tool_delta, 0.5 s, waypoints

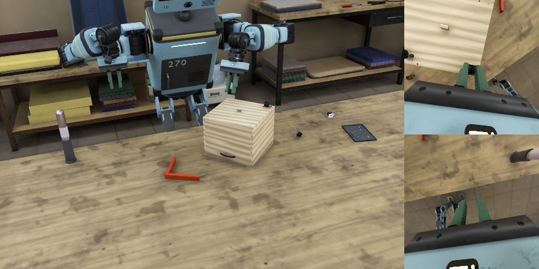R -381 580 1545, 0 100 0, -95 0 -30, 24. L 92 640 1582, -20 92 -33, -86 0 51, 16. Base. Camera 1622, -2 47 88, 100 5 0

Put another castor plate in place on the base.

R500499500500501501500 L492501517500502500484 B500500500
